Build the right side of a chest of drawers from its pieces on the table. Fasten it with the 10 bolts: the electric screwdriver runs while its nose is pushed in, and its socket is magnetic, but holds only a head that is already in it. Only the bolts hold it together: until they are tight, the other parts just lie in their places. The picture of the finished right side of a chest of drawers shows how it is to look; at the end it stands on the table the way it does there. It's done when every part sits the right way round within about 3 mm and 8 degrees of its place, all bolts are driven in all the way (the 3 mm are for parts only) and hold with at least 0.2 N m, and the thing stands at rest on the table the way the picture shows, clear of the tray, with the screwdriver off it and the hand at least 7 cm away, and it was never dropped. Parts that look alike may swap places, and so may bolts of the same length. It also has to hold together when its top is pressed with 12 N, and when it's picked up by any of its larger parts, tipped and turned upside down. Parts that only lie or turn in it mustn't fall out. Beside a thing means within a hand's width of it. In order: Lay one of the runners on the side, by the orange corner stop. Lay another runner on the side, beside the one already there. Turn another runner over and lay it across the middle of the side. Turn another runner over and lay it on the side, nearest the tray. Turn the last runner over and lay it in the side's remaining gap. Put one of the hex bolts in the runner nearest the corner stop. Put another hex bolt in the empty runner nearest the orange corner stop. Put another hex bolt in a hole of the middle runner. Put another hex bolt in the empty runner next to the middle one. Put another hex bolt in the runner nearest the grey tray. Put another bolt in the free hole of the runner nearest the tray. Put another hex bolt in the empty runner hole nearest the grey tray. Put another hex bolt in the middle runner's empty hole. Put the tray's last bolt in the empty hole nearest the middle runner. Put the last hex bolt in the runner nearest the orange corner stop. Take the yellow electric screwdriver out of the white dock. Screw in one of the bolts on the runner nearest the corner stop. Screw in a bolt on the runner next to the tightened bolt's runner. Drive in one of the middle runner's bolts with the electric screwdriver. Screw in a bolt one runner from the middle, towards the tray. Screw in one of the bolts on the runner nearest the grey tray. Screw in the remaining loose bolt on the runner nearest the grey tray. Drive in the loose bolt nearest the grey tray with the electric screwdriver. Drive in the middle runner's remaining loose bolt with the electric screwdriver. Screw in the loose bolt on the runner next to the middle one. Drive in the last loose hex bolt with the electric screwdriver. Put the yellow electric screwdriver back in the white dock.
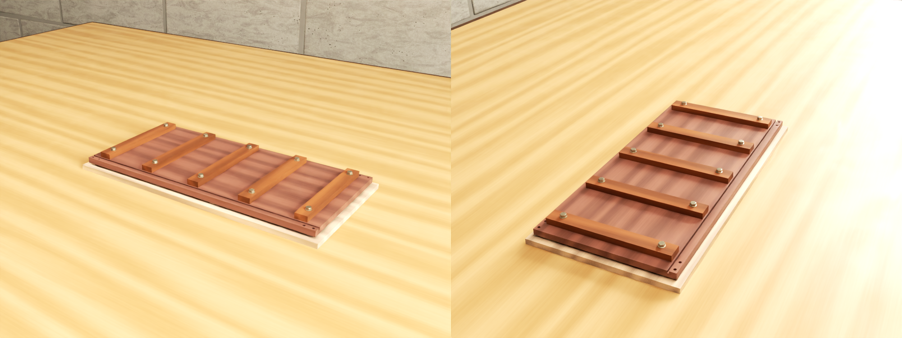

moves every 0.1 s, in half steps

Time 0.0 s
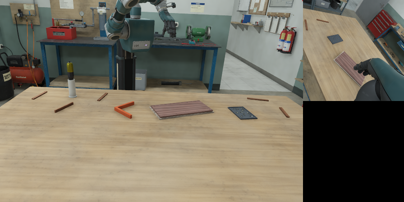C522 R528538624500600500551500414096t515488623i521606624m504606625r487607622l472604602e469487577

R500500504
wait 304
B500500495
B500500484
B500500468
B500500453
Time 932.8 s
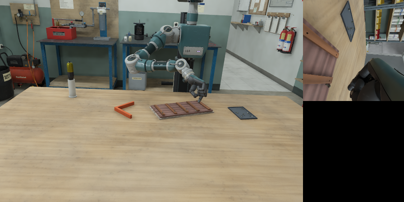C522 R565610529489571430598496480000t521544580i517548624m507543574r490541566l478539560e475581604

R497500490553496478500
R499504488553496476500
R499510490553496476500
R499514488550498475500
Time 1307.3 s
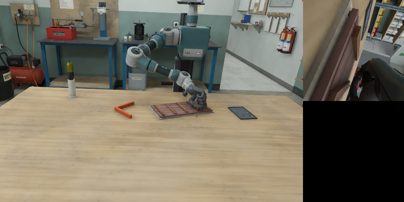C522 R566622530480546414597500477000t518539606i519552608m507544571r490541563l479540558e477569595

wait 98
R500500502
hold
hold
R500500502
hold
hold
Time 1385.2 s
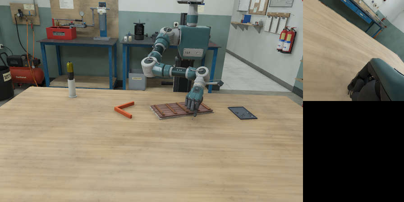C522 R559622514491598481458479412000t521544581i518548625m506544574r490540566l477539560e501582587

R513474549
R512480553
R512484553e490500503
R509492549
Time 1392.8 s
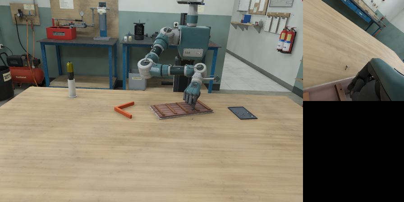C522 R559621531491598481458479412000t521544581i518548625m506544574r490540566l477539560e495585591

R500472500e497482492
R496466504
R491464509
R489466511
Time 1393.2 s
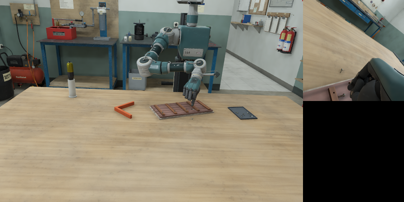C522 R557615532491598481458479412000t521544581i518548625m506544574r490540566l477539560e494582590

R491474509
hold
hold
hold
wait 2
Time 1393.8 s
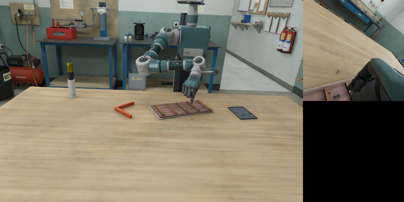C522 R556613533491598481458479412000t521544581i518548625m506544574r490540566l477539560e493581590

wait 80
Rt500500504i499505502
Rt499496522i497520504
Rt497476540i497541503l501500500
Rt495452538i498550498
Rt496448522i500536497
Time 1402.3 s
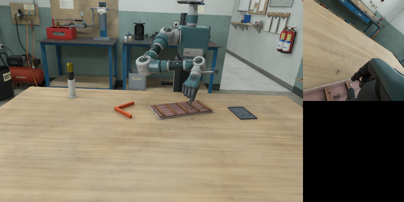C522 R556613533491598481458479412024t518525619i515583629m506544574r490540566l478539560e493581590

Rt498468505l501500500
Rt499485499i500511497
Rt499494498
hold
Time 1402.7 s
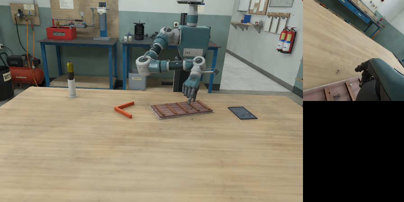C522 R556613533491598481458479412069t515490624i515605624m506544574r490540566l479539560e493581590

hold
Rt500499500
hold
R502498502500496500500t500510502i500497501
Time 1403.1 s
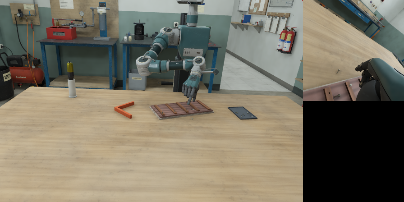C522 R556613533491598481458479412072t515488623i515605624m506544574r490540566l479539560e493581590

R502494502502488498500t500516502i500492502
R500490500504476496500t500516499i500489502
R500496500506464494500t500512493i500488500
R500506500508452493500t500510487i500489495
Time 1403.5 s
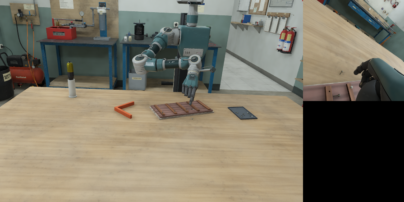C522 R557612532497599483475483405046t515507621i515592626m506544574r490540566l479539560e487580592

R502516500509446491500t501510484i500490490e440482532
R502522500509444491500t501509488i501489483
R500528500509446491500t501512493i501490486
R502532500510450493500t501510498i501490492
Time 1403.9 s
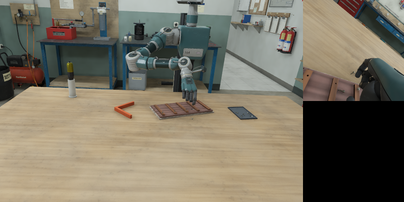C522 R557617532507599491512490401025t516520607i516577608m506544574r490540566l479539560e477577598

R502532498508462495500t501512499i501490498
R502530498506474498500t501508500i501488500
R500520500502486498500i502488500
Ri501489500
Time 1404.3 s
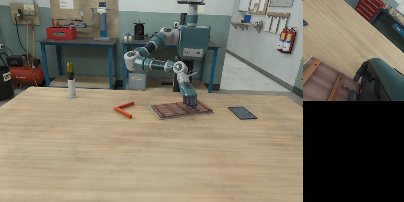C522 R557622532510599496528493404009t517530606i518564608m506544574r490540566l479539560e474576601

Rt500504500i500495500
Rt500505500i500496500
Rt500500499i501496498
Rt501507495i502487493m500500498r500500498l500501498
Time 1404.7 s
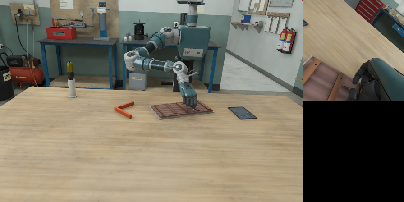C522 R557622532510599496527493404003t517533606i519558607m506544574r490540566l479539560e474576601

Rt502515490i504481488m500500497r500500497l501500497
Rt503518490i504483489m500500497l501500497
Rt499495504i498508505m500500502r500500502l500500502
Rt499497504m500500502r500500502l500500502
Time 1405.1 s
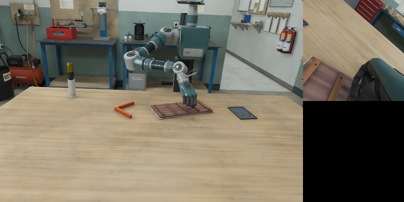C522 R557622532510599496527493404000t518538604i520552605m506543572r490540564l479539558e474576601

Rt499497503m500500502
Rt500499501m500500501r500500501l500500501
Rm500500501
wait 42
R504500504
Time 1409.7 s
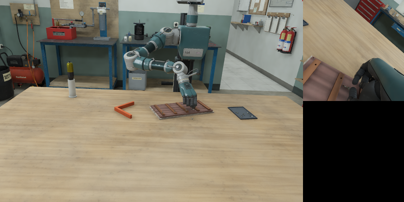C522 R557622532510599496527493404000t518536606i518558608m506544574r490540566l479539560e474576601

R508502503500502500500
R510504505502504502500
R510506503502504502500
R508506503500504500500
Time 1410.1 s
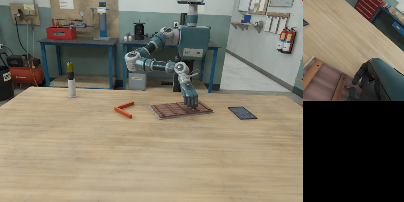C522 R558623533509599497526494404000t518536606i518558608m506544574r490540566l479539560e475577600

R508508505500504500500
R506508506
R506508504
R502508500
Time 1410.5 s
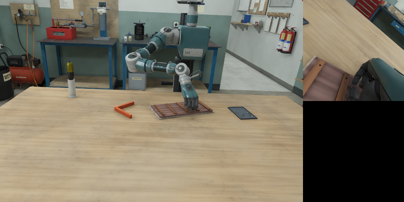C522 R560625533509599497524494403000t518536606i518558608m506544574r490540566l479539560e476579600

R502508500
R500506502
R502506504
R502506502
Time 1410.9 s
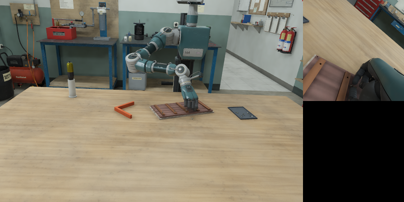C522 R559627533510599496524494403000t518536606i518558608m506544574r490540566l479539560e476579600

R502506502
R502506502
R502498502t500500501
hold
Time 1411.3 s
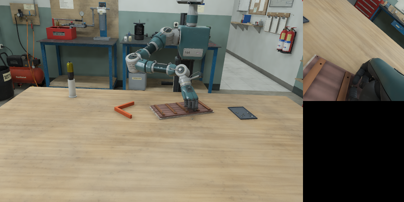C522 R560627533509599497524494403000t518536606i518558608m506544574r490540566l479539560e477580600

hold
hold
R500500502
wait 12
R502500502
hold
hold
hold
hold
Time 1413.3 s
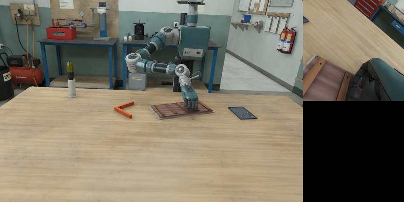C522 R559627533509599497524494403000t518536606i518558608m506544574r490540566l479539560e476579600

hold
hold
hold
hold
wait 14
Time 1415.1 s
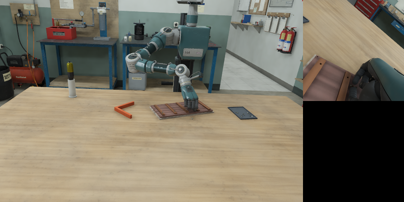C522 R559627533509599497524494403000t518536606i518558608m506544574r490540566l479539560e476579600

hold
hold
hold
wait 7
R502502502
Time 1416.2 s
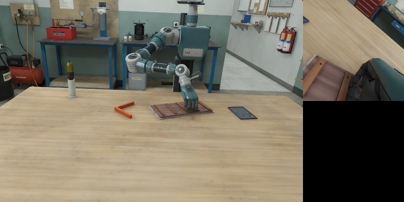C522 R559627533509599497524494403000t518536606i518558608m506544574r490540566l479539560e476579600

hold
hold
Rt500502500i501496500
Rt500503500i501495500
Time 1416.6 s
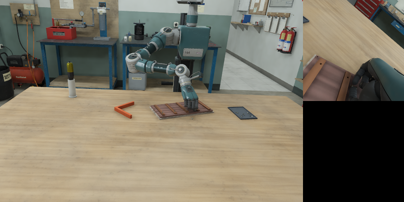C522 R560627533510599496524494403000t518537606i519556608m506544574r490540566l479539560e477580600

hold
Rt500503501i500496500
Rt500503501
hold
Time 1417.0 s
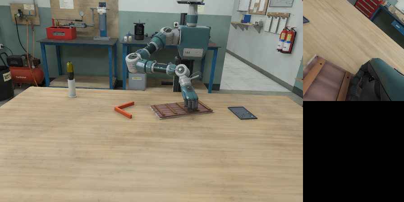C522 R560627533510599496524494403000t518541606i519552608m506544574r490540566l479539560e477580600

Rt500500499i500499499
Rt500501499i500497499m500500498r500500497l500500498
Rm500500497
Rm500500497r500500497l501500497
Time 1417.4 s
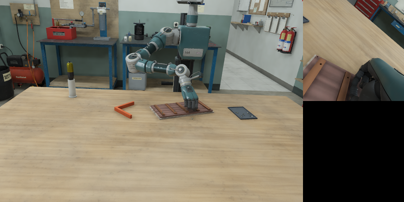C522 R560627533509599496524494403000t517540606i519551607m506544572r490540564l479539558e477580600

Ri500498499m500500497r500500497
Rt500502499m500500497l500501498
Rr500501498
Rl500501499
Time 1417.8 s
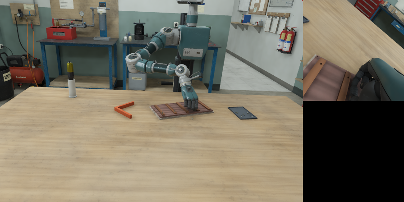C522 R560627533509599497524494403000t517541605i520550607m506544569r490541561l479540556e477580600

Ri500499500l500500499
hold
hold
hold
